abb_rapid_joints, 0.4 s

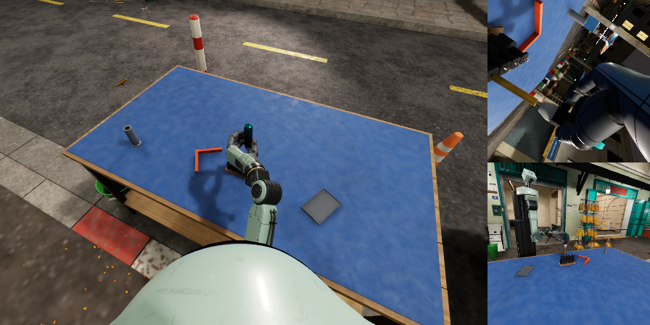R joints 18 -3 124 44 -51 -126, 642 -72 231, 92 -38 -13, 37 93 -7, 23, tips 19 32 149, 29 74 150, 5 74 150, -17 73 146. Torso joints 597. Base. Camera 102 -7 810, 61 -6 -79, -10 -100 0
MoveAbsJ [17.7,-3.3,124.5,43.8,-50.5,-125.6], vmax, fine, tool0;
g_MoveTo 23.2;
Set_thumb [18.9,31.6,149.2];
Set_index [28.7,73.9,149.7];
Set_middle [5.3,73.9,150.0];
Set_ring [-16.7,72.7,146.3];
Set_torso [596.9];
Set_base [0.0,0.0,0.0];

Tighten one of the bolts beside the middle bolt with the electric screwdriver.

MoveAbsJ [17.6,-3.3,123.4,43.7,-50.6,-125.8], vmax, fine, tool0;
g_MoveTo 8.5;
Set_thumb [23.9,70.6,134.2];
Set_index [26.7,52.9,141.7];
Set_middle [5.3,63.9,145.0];
Set_ring [-15.9,66.4,143.9];
